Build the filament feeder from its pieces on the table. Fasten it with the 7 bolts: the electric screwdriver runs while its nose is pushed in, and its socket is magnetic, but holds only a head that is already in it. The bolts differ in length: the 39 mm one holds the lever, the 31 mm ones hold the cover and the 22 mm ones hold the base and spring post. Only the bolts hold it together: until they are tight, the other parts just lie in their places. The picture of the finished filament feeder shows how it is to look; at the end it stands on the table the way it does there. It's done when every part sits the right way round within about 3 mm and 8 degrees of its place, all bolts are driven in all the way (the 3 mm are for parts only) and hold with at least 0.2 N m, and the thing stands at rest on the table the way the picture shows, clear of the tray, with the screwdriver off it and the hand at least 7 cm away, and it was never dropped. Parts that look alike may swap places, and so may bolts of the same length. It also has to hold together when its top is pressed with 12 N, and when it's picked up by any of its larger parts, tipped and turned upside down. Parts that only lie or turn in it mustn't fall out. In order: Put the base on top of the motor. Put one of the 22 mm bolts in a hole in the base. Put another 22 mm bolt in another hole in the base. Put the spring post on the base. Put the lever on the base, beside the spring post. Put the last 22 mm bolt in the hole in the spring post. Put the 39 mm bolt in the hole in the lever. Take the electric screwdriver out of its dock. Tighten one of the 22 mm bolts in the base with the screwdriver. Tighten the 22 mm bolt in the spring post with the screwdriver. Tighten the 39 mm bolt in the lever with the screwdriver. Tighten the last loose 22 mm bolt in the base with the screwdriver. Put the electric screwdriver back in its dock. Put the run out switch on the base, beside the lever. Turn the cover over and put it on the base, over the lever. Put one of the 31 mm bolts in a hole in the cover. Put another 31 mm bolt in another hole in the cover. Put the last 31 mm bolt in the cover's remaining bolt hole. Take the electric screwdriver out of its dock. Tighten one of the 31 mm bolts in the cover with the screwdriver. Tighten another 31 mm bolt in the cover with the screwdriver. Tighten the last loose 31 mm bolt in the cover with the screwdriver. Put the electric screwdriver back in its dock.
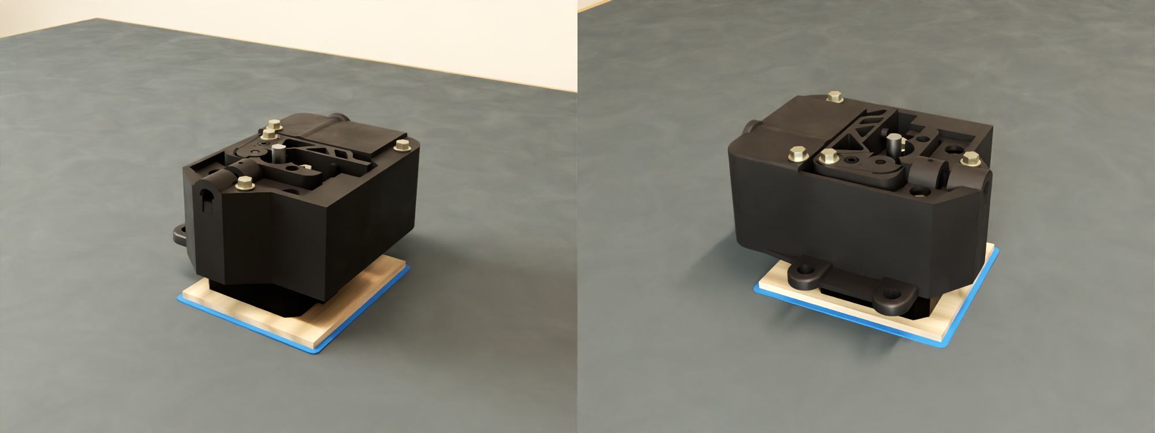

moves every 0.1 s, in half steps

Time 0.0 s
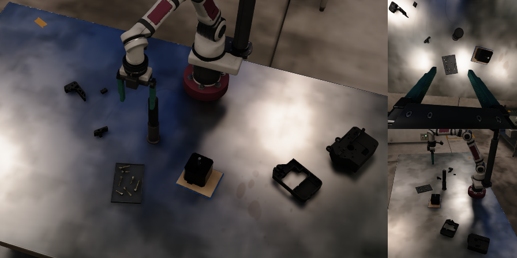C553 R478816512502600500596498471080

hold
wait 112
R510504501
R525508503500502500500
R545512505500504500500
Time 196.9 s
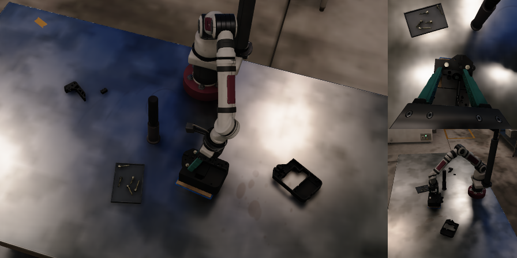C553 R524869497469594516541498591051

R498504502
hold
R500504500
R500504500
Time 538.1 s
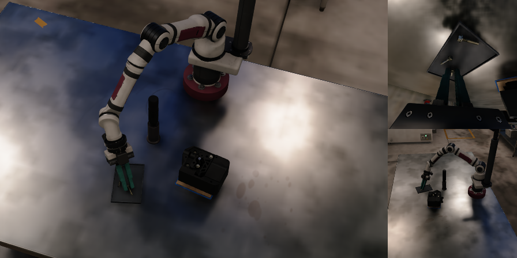C553 R472888483524587457589498546011

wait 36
R500496500
R500490500
R504478501502498502500
R512466503506496503500
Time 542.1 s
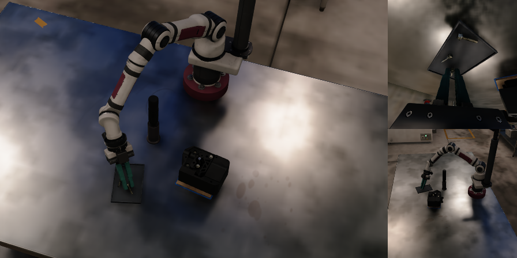C553 R472886483524587457589498547011

R527454507515494504500
R540444511523492507500
R554438516530488512500
R567440518536486514500
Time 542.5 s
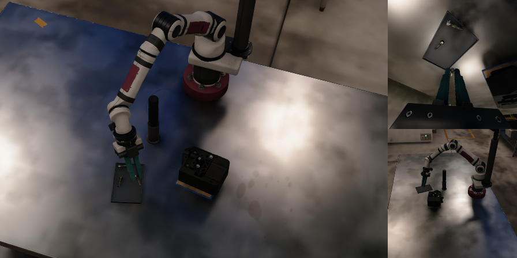C553 R480874485520594472586497551011

R575444521540484517500
R577446523543484521500
R580450524543484525500
R582456524544482527500
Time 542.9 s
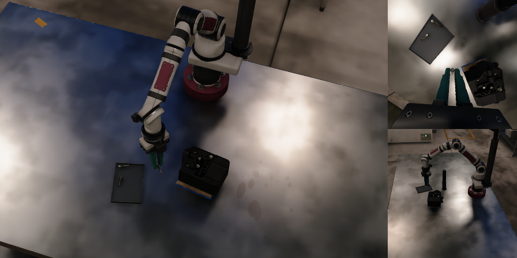C553 R497863491505600502580495560011

R583460522542482529500
R585464520542482531500
R585468522543482535500
R585474522541482537500
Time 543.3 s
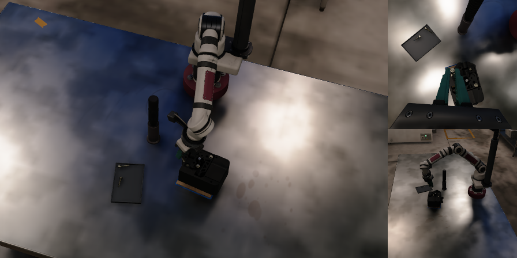C553 R515855496479593530573494569011

R587482520537482540500
R585492520535482542500
R579504517531484539500
R568516514526486535500
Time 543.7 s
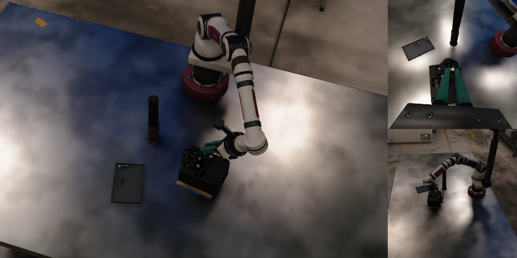C553 R532853500448572546564497577011

R552524510519488526500
R537528508512492517500
R521522506507496509500
R508516501
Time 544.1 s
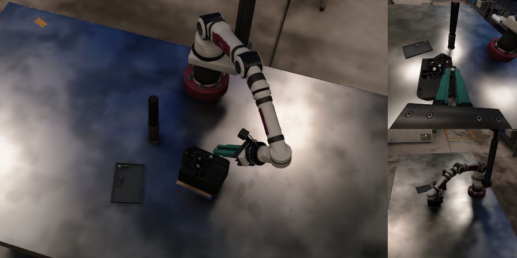C553 R540858502435559549559498581011

hold
hold
hold
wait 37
R500502500
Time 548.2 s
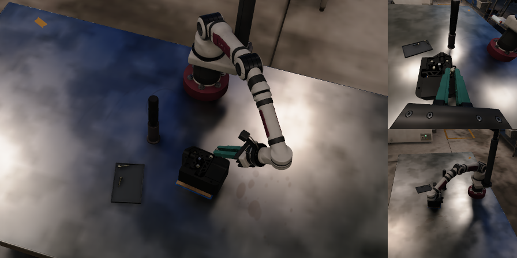C553 R541859502435559549559498581011

R502504498
R504508498
R502508498
R500506500
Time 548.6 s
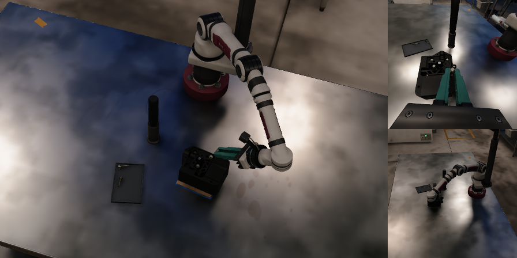C553 R541860502435559549559498581011

R500504500
R500504500
hold
R498502502
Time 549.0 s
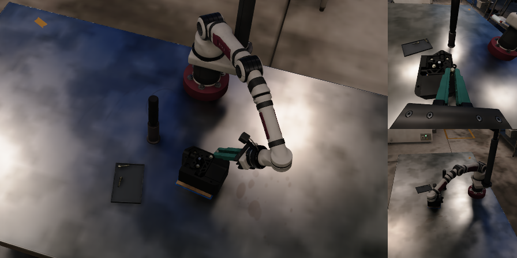C553 R541861502435559549559498581011

R498502502
hold
R500504502
hold
R498504502
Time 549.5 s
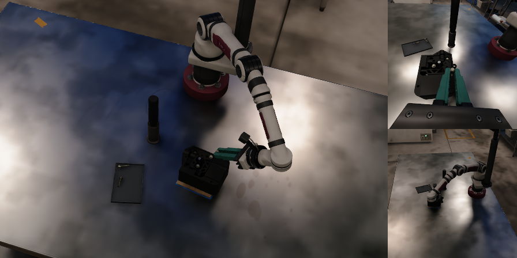C553 R541861502435559548559499581011

hold
hold
hold
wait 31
R498502500
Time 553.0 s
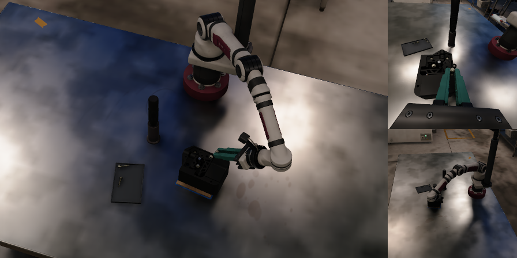C553 R541862502435559548559498581011

R500502500502500502500
R500502500
R500504500502498502500
R500504500
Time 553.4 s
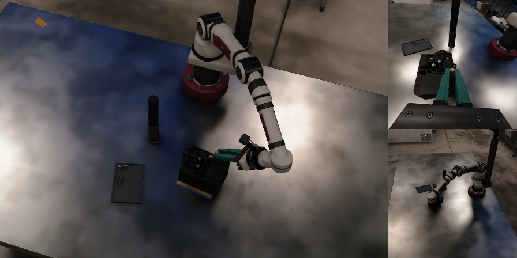C553 R541862502434558549558498581011

R500506500
R500508500
R500510500
R500510500
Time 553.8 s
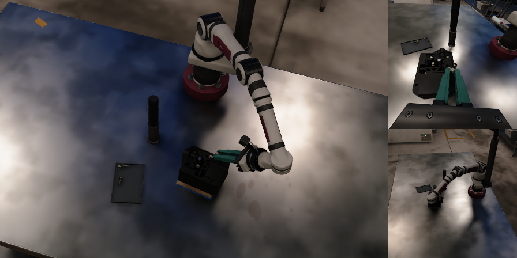C553 R541864502434558549558498581011

R500510500
R500508500
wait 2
R500500500
hold
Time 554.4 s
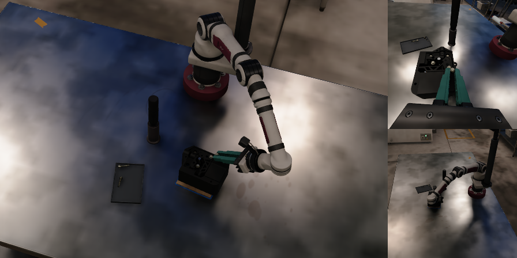C553 R541865502434558549558498581011

hold
R500500500500500500514
R500500500500500500504
hold
hold
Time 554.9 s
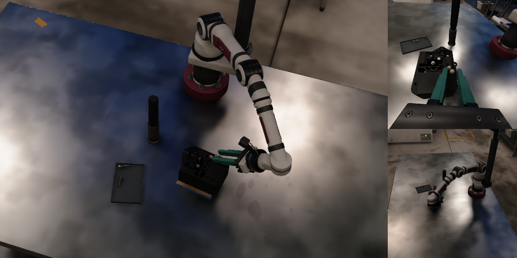C553 R541866502434558549558498581016

hold
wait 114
R502498500
R504496498
R507492493
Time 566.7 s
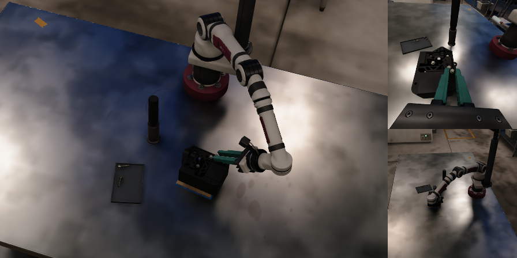C553 R541865501434558549558498581015

R511488491
R509482489498504498500
R501478490496506497500
R483476494491510495500
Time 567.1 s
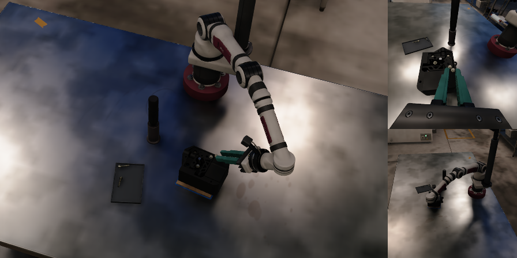C553 R543861499436559549560498580015

R468478498485514492500
R447482498478520489500
R434490500474526487505
R422496502470530486500
